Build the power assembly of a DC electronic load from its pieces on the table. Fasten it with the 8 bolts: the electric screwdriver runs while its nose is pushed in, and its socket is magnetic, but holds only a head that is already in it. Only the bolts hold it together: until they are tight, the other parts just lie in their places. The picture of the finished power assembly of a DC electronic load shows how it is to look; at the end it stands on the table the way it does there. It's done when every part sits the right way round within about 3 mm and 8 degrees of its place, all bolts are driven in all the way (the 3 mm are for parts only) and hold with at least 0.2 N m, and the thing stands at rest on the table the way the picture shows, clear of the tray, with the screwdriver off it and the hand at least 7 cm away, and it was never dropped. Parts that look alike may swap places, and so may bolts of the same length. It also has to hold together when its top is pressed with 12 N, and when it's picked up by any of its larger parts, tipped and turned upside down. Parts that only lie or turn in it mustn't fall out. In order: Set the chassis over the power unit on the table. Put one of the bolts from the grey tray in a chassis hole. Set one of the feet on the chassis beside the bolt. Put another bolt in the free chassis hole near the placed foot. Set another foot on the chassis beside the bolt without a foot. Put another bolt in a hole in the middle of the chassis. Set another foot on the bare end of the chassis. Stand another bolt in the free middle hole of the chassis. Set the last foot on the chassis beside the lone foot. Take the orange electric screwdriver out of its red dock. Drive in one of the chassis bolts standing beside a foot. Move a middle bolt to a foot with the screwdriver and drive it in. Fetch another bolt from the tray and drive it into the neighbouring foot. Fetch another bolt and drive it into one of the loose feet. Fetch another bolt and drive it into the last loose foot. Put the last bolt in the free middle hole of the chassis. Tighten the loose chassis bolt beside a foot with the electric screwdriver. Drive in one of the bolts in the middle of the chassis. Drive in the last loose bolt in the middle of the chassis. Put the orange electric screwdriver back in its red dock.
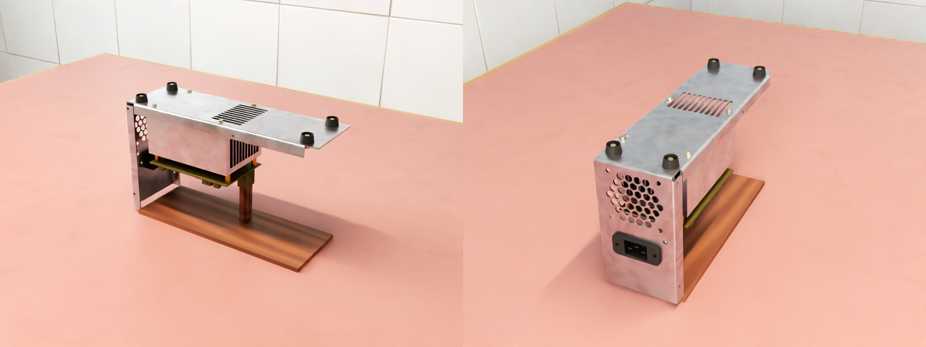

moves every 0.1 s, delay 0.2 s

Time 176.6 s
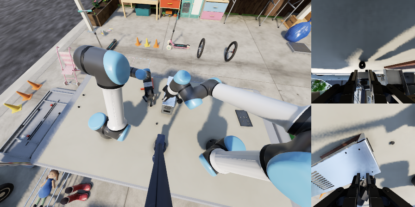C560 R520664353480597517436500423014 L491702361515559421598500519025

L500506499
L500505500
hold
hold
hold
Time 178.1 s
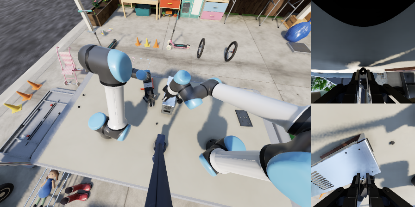C560 R520664353480597517436500423014 L491704361515557419598500519015

L500498500502500500500
L500496499504500500500
L501496499507500501500
L501497499510500502500
L500498499514500503500
L500498498517500503500
L500498498518500503500
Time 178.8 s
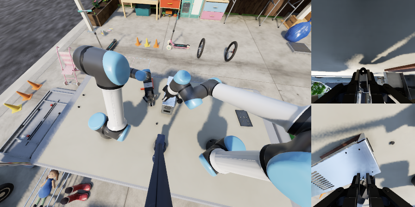C560 R520664353480597517436500423014 L491703361514567427598500519015

L500498498519500504500
L500499498519500504500
L501500498520500503500
L501501498520500503500
L500502498520500504500
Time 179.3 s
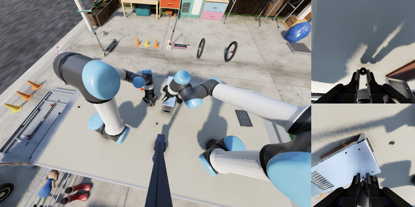C560 R520664353480597517436500423014 L491702360509588453598501519015

L500503498519500504500
L501503499518500503500
L501502499516500502500
L500501499513500502500
L500501499510500502500
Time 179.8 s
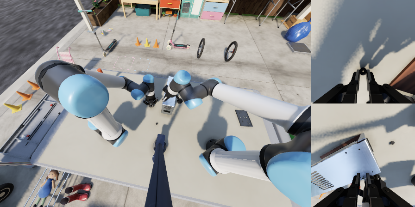C560 R520664353480597517436500423014 L492704359502599485598501519015

L500502499507500502500
L500503499504500501500
L500504500
L499503500
hold
